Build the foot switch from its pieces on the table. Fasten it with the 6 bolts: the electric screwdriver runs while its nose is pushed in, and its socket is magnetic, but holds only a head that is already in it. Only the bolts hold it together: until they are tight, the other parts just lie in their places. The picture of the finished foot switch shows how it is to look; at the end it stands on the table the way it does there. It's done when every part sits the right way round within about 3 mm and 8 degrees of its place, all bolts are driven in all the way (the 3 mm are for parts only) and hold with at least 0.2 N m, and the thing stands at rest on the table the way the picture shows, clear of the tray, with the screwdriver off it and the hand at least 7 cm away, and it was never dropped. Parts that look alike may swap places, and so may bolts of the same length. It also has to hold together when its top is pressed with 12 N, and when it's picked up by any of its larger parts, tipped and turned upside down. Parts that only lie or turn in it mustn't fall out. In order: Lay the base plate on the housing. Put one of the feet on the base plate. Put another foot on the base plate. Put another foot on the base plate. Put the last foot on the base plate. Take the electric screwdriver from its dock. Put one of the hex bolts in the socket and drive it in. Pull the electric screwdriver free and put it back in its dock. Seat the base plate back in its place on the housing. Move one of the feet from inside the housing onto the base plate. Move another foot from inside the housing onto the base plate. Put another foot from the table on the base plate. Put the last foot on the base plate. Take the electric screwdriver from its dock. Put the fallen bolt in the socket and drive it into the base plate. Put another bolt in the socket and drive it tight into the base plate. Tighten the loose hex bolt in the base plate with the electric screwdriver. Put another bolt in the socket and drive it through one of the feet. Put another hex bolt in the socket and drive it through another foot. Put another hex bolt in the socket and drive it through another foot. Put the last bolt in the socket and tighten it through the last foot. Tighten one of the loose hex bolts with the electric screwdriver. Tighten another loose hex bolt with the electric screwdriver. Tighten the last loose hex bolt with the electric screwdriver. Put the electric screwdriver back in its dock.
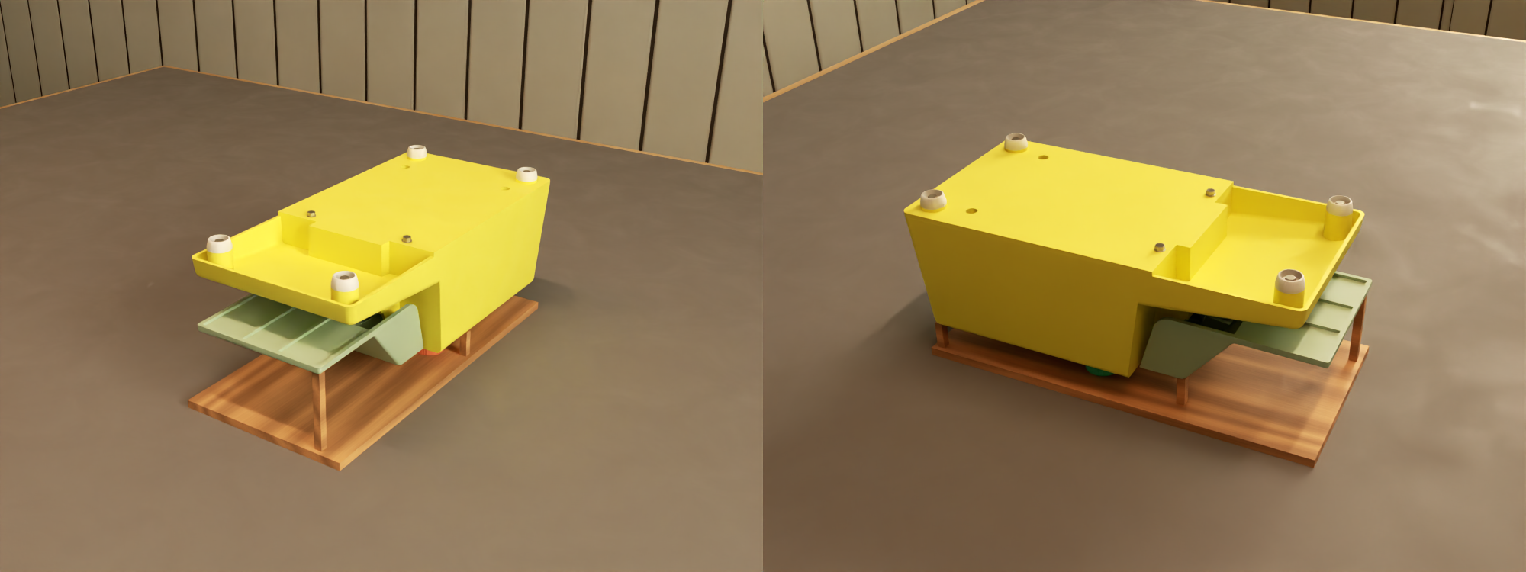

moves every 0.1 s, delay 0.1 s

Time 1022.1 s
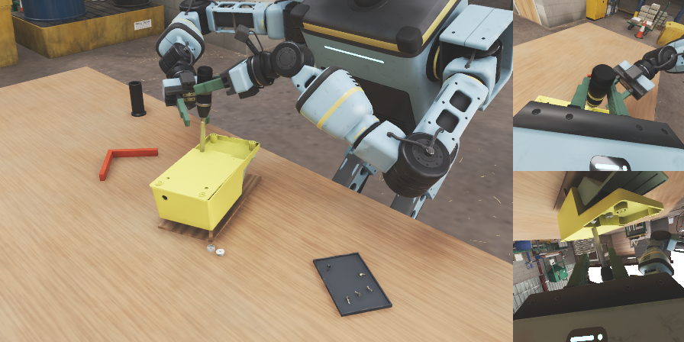C530 R468622514531537412594501533036e457592638 L471598507412537530534506594032e575615451

hold
hold
hold
hold
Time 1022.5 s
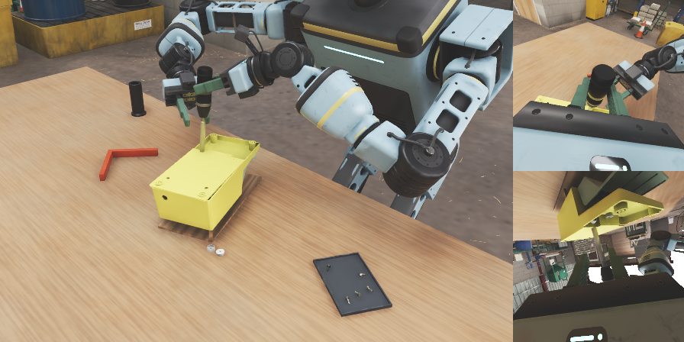C530 R468622514531537412594501533036e457592638 L471598507412537530534506594032e575615451

hold
hold
hold
hold
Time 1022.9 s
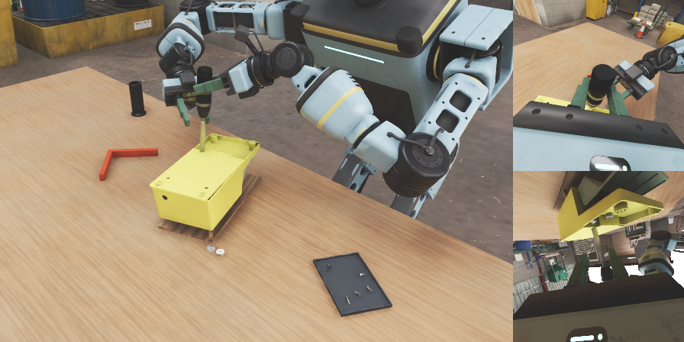C530 R468622514531537412594501533036e457592638 L471598507412537530534506594032e575615451

hold
hold
hold
hold
